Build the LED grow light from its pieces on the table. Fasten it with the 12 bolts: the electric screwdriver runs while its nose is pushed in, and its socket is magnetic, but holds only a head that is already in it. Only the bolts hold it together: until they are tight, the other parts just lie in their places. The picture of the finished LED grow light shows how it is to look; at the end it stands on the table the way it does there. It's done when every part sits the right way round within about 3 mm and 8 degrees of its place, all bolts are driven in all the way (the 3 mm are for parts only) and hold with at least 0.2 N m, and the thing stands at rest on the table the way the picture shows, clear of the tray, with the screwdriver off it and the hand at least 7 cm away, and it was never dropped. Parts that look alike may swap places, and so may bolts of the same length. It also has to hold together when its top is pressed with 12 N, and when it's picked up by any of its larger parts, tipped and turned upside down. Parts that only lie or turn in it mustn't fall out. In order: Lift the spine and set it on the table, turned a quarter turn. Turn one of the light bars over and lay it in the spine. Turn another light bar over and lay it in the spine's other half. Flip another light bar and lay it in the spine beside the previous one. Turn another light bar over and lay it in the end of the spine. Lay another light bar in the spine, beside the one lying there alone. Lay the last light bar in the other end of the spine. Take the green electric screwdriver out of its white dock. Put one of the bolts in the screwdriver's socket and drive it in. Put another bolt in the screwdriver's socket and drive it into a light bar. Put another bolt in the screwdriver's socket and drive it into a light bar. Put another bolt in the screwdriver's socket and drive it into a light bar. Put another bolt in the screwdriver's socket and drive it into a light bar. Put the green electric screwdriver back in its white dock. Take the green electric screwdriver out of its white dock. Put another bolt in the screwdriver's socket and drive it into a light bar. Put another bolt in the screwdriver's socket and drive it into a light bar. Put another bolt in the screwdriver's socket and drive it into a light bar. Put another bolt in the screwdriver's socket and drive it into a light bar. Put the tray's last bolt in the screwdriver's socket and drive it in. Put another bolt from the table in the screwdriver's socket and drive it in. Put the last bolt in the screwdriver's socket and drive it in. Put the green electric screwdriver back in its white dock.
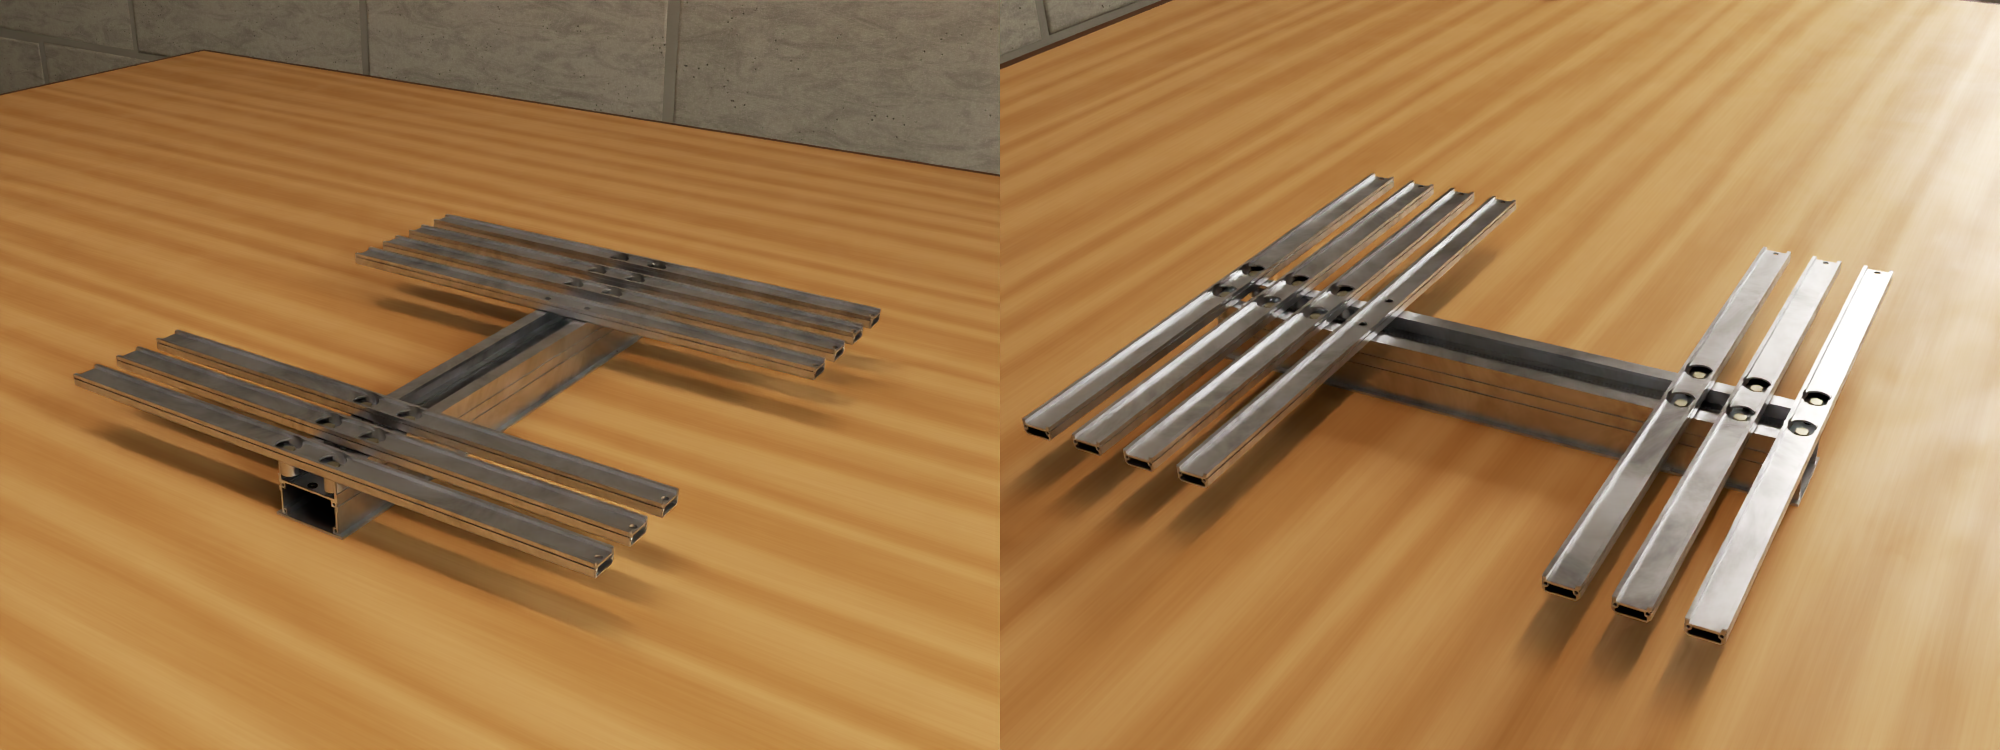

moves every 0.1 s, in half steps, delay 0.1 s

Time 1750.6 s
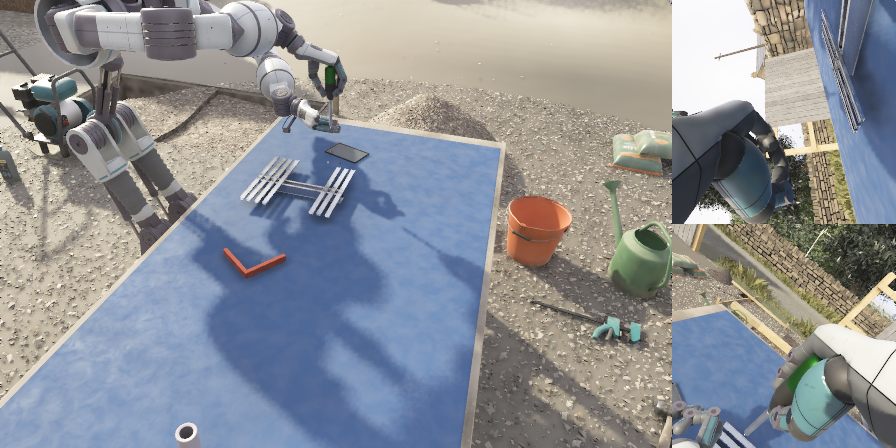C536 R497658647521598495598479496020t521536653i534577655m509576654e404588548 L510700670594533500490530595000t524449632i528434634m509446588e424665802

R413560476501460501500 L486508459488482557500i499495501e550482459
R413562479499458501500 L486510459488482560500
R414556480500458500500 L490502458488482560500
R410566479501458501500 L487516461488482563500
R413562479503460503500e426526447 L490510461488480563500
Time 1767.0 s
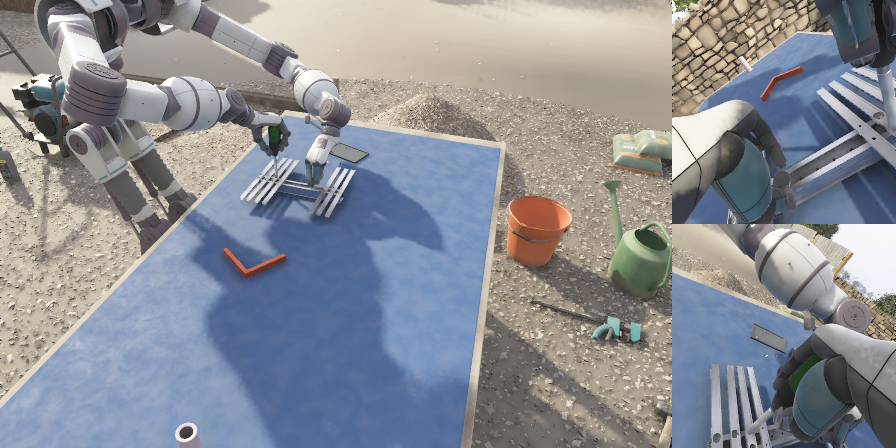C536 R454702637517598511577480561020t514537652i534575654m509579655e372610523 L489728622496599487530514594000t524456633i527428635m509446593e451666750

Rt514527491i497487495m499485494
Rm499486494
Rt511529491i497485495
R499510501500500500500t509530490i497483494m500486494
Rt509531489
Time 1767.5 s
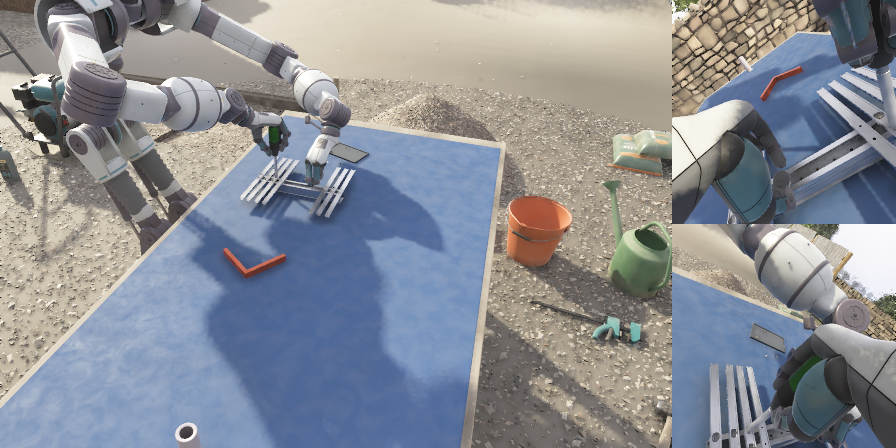C536 R454702636518598510577480560021t519536653i534576654m509578654e371610522 L489728621496599487530514594000t524456633i527428635m509446593e451666750

hold
hold
Rt508530489
Ri496482494
Rt509530490
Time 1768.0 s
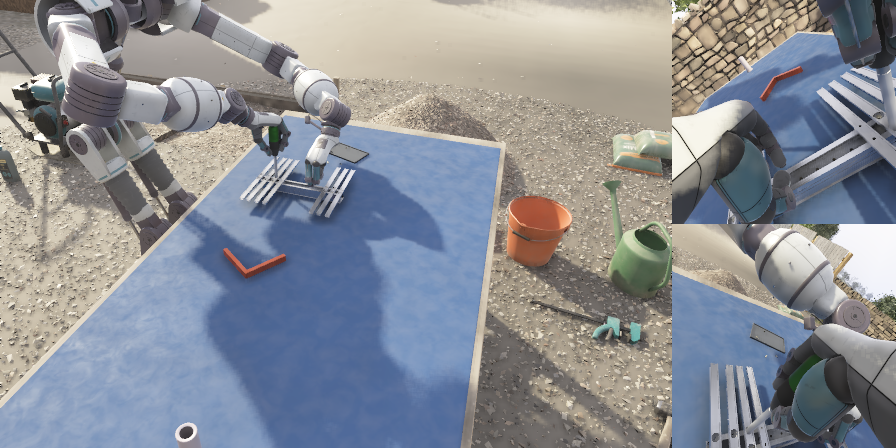C536 R454702636518598510577479560021t520536653i534577654m510578654e371610522 L489728621496599487530514594000t524456633i527428635m509446593e451666750

hold
hold
hold
hold
hold
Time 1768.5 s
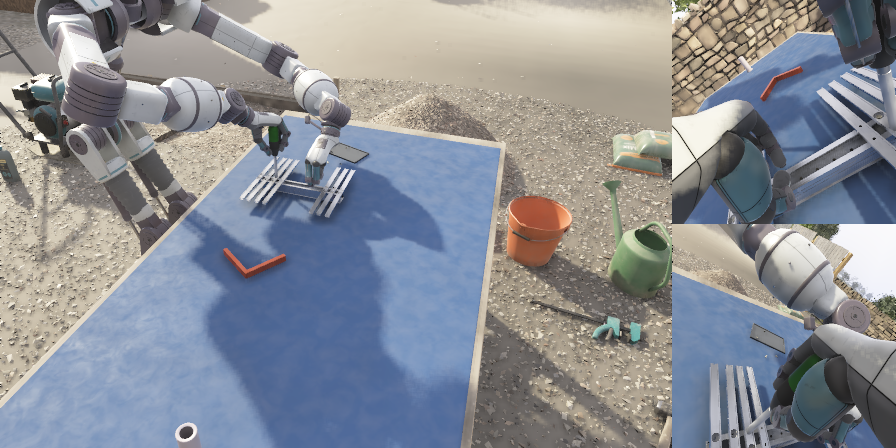C536 R454702636518598510577479560021t521536653i533577655m510578654e371610522 L489728621496599487530514594000t524456633i527428635m509446593e451666750

Rt508529490
hold
hold
Rm499487495
hold
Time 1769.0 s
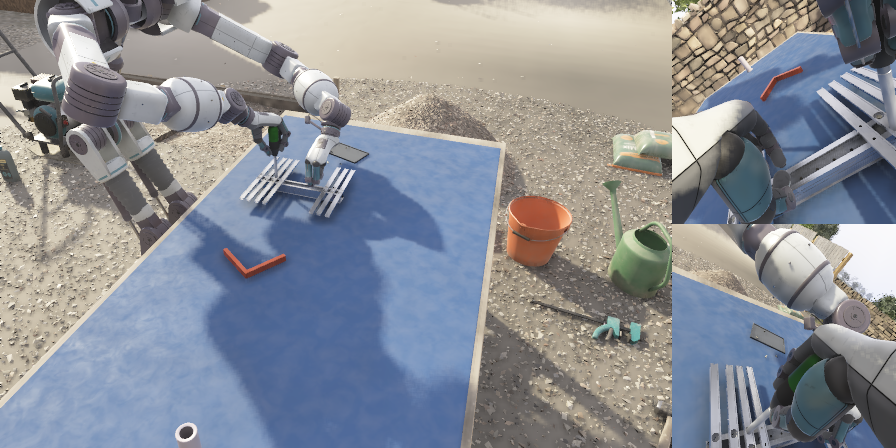C536 R454702636518598510577479560021t522536653i533577655m510578654e371610522 L489728621496599487530514594000t524456633i527428635m509446593e451666750

hold
hold
hold
hold
Rt506529490
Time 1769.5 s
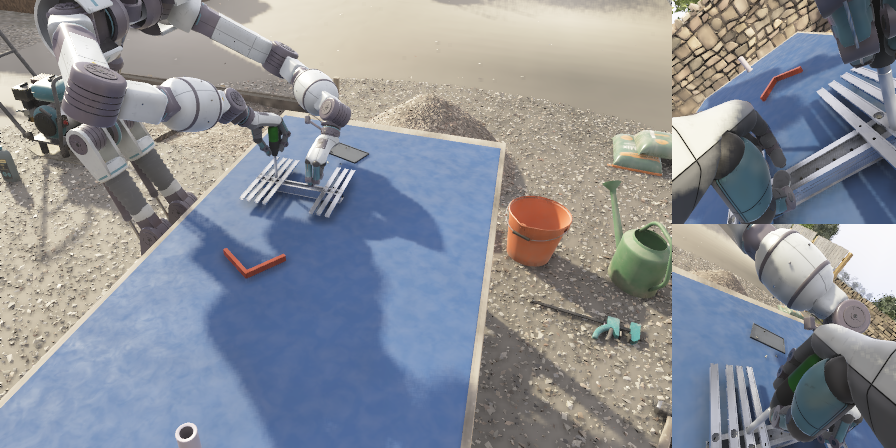C536 R454702636518598510577479560021t522536653i533577655m509577654e371610522 L489728621496599487530514594000t524456633i527428635m509446593e451666750

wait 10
Ri497482493
hold
Rt505529490
Rt505530490
Rt505531489i497481493
hold
hold
hold
hold
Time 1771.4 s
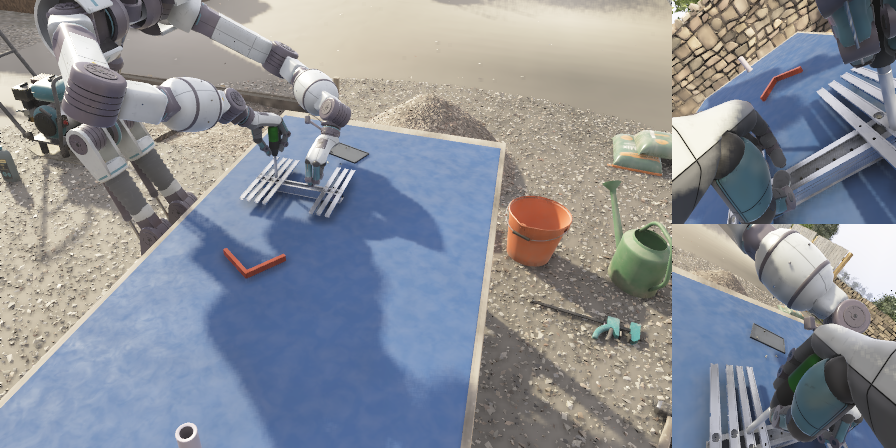C536 R454702636518598510577479560021t522536653i533577655m509577654e371610522 L489728621496599487530514594000t524456633i527428635m509446593e451666750

hold
hold
hold
hold
Rm499487494
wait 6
R499506499 L501506499
R499504499 L501512499
R500504500 L501516499
R499502501 L501516499
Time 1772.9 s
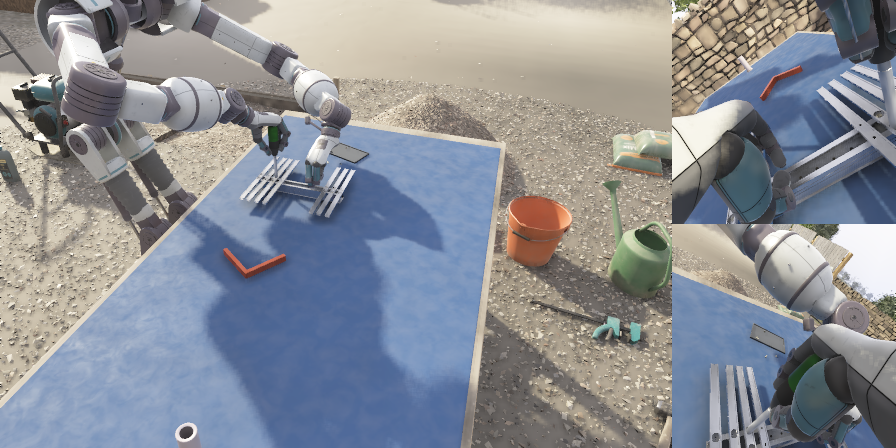C536 R454702636518598510577479560021t522536653i533577655m509577654e371610522 L489730621496599487530514594000t524456633i527428635m509446593e450667750

Rt504531489 L500514500
R497500500 L501510501
R499500499 L501508501
R500498500 L501506501
L500508500
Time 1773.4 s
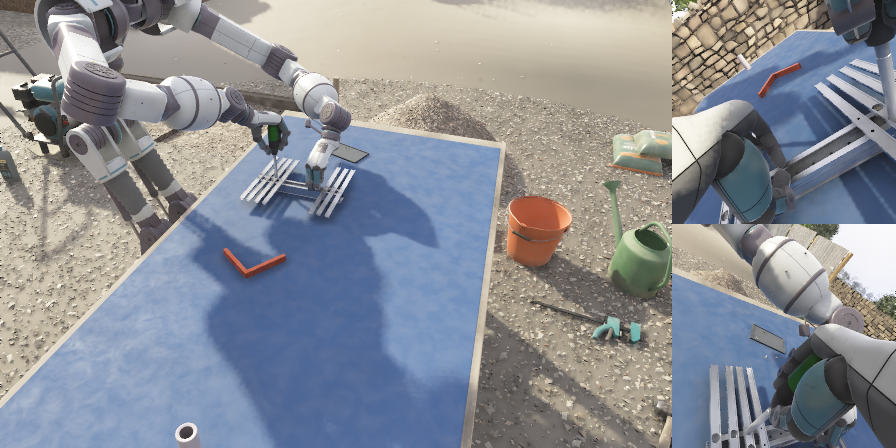C536 R454701636518598510577479560021t522536653i533577655m509577654e371610522 L489732621496599487530514594000t524455632i527428635m509446593e450668749

Lt500501501
Lt499501502
R499498499
R499496499
R500494500 Lt499502502
R501490499 Lt499502503
R500486500 Lt499503503
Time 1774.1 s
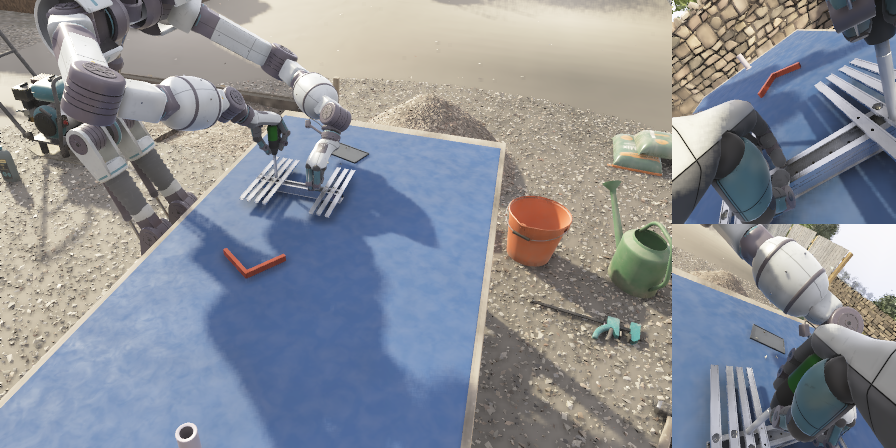C536 R454700636518598510577479560021t522536653i533577655m509577654e371609522 L489732621496599487530514594000t524455633i527428635m509446593e450668749

R500482500 L500504500
R500484500 L500502500
R503476497 L500496500t499503502
R501468499 L500492500
R503456500500502503500m500487495e501458501 L501490501
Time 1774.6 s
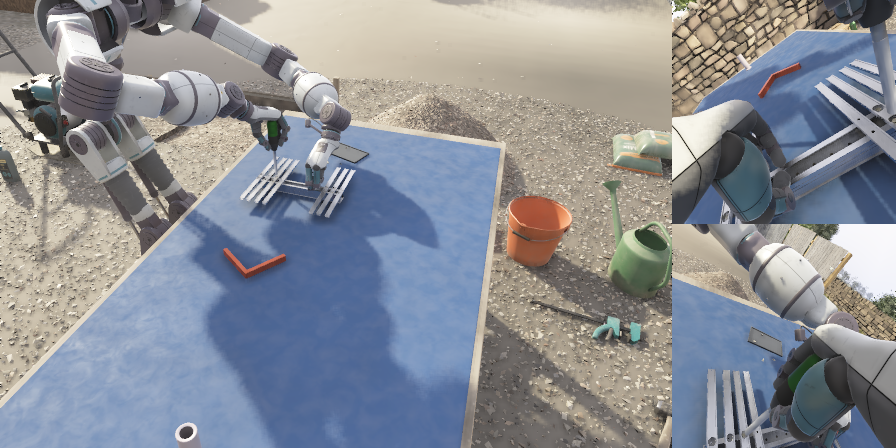C536 R454694636518598510577480560021t522536653i533577655m509577654e370605522 L489731621496599487530514594000t523457635i527428635m509446593e450667749

R508448500500504503500t503531489 L500488503t500500499
R521442495499508504500i497482494e513442510 L502480510t501499499
R532442492496514507500 L505474515t501498499e505486518
R551442487493522513500t503530490 L508470527500504500500
R562442484493528516500m499488495 L512466536500512500500t500499499
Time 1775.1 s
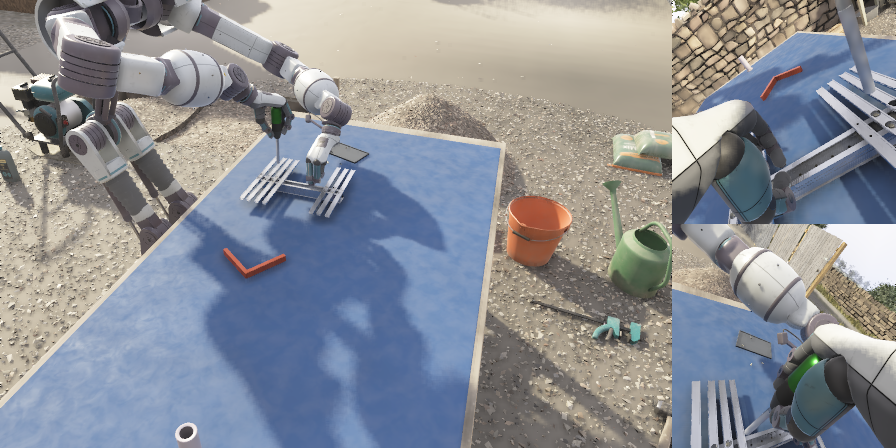C536 R460681634513599507584485553021t522536653i533577655m509577654e374591525 L491725624496599487531514594000t524456634i527428635m509446593e451665752

R566452480495528517500i498482494 L514482555501522499500
R567452478495522514500t503529490i498483494 L522490564501532499500
R566454480495510509500e528446532 L528498578503544497500
R560460480497496503500 L530508588503554497500e514478491
R553462481501482496500t503528490e505466513 L533512594503560497500
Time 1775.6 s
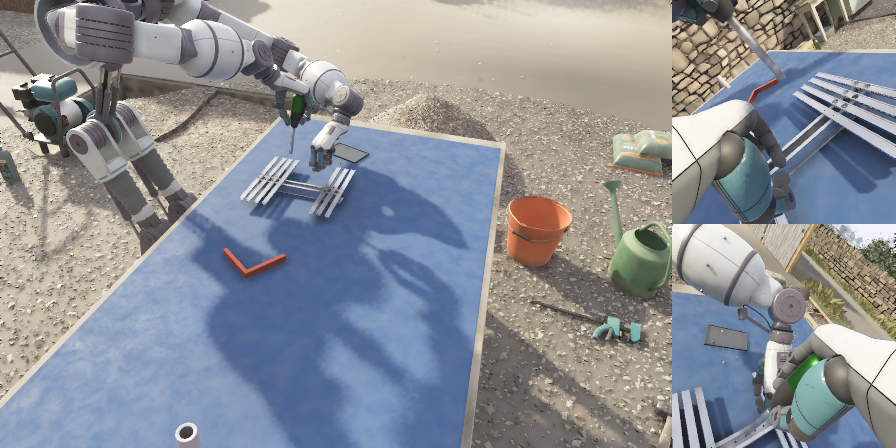C536 R477669629504600502591495541021t522536653i534577655m509577654e382577532 L497722641495599488558512580000t524456633i527428635m509446593e452659755

R543476480504472493500 L527526597506560500500
R548458482505466489500 L535510594504560496500
R546460480507464487500e491520489 L534510595504562496500
R542470482508464488500e495562479 L528520598506562497500
R542472482508464488500 L533516597506562497500e518470478
